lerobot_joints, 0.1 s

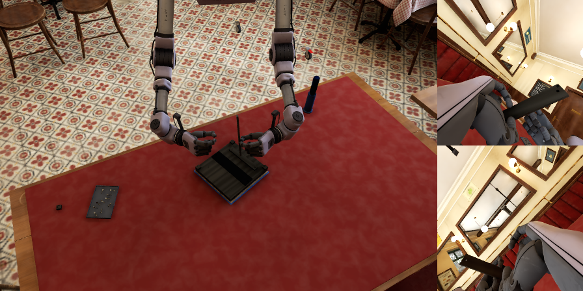R joints 17 9 58 126 -63 -39, 551 -88 241, 5 99 10, 94 -8 33, 21, tips 15 21 109, 23 71 110, 5 43 74, -11 40 66, -27 37 60. L joints 24 -1 55 102 -62 -36, 568 -6 225, -8 -99 -11, -94 12 -33, 9, tips 15 -29 109, 22 -61 110, 5 -45 63, -12 -43 56, -28 -40 51. Torso joints 589. Base. Camera 1378 -164 1205, -63 6 -77, 10 100 0
{"right_j1.pos": 17.4, "right_j2.pos": 8.6, "right_j3.pos": 57.5, "right_j4.pos": 125.6, "right_j5.pos": -63.4, "right_j6.pos": -38.8, "right_grip.pos": 22, "right_thumb_x.pos": 15.1, "right_thumb_y.pos": 21.5, "right_thumb_z.pos": 108.7, "right_index_x.pos": 23.1, "right_index_y.pos": 71.4, "right_index_z.pos": 110.1, "right_middle_x.pos": 5.0, "right_middle_y.pos": 43.4, "right_middle_z.pos": 74.1, "right_ring_x.pos": -11.3, "right_ring_y.pos": 40.3, "right_ring_z.pos": 66.1, "right_little_x.pos": -27.0, "right_little_y.pos": 37.3, "right_little_z.pos": 59.6, "left_j1.pos": 23.7, "left_j2.pos": -1.0, "left_j3.pos": 54.9, "left_j4.pos": 102.4, "left_j5.pos": -61.7, "left_j6.pos": -36.1, "left_grip.pos": 9, "left_thumb_x.pos": 14.6, "left_thumb_y.pos": -28.8, "left_thumb_z.pos": 108.8, "left_index_x.pos": 22.1, "left_index_y.pos": -60.9, "left_index_z.pos": 110.0, "left_middle_x.pos": 5.0, "left_middle_y.pos": -44.9, "left_middle_z.pos": 62.6, "left_ring_x.pos": -11.8, "left_ring_y.pos": -42.8, "left_ring_z.pos": 55.7, "left_little_x.pos": -27.7, "left_little_y.pos": -40.1, "left_little_z.pos": 51.2, "t1.pos": 588.9, "forward.pos": 0.0, "left.pos": 0.0, "turn_left.pos": 0.0}

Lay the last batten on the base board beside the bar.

{"right_j1.pos": 17.2, "right_j2.pos": 8.9, "right_j3.pos": 57.8, "right_j4.pos": 125.6, "right_j5.pos": -63.4, "right_j6.pos": -38.6, "right_grip.pos": 22, "right_thumb_x.pos": 15.2, "right_thumb_y.pos": 21.4, "right_thumb_z.pos": 108.7, "right_index_x.pos": 22.6, "right_index_y.pos": 70.7, "right_index_z.pos": 110.3, "right_middle_x.pos": 5.0, "right_middle_y.pos": 43.2, "right_middle_z.pos": 73.8, "right_ring_x.pos": -11.6, "right_ring_y.pos": 39.8, "right_ring_z.pos": 65.4, "right_little_x.pos": -27.2, "right_little_y.pos": 37.2, "right_little_z.pos": 58.9, "left_j1.pos": 23.7, "left_j2.pos": -1.3, "left_j3.pos": 54.8, "left_j4.pos": 102.5, "left_j5.pos": -61.6, "left_j6.pos": -36.3, "left_grip.pos": 0, "left_thumb_x.pos": 18.2, "left_thumb_y.pos": -49.8, "left_thumb_z.pos": 97.9, "left_index_x.pos": 20.2, "left_index_y.pos": -40.5, "left_index_z.pos": 96.3, "left_middle_x.pos": 5.0, "left_middle_y.pos": -44.1, "left_middle_z.pos": 63.2, "left_ring_x.pos": -11.6, "left_ring_y.pos": -42.6, "left_ring_z.pos": 56.0, "left_little_x.pos": -27.3, "left_little_y.pos": -39.4, "left_little_z.pos": 51.8, "t1.pos": 588.9, "forward.pos": 4.6, "left.pos": 43.9, "turn_left.pos": 3.5}
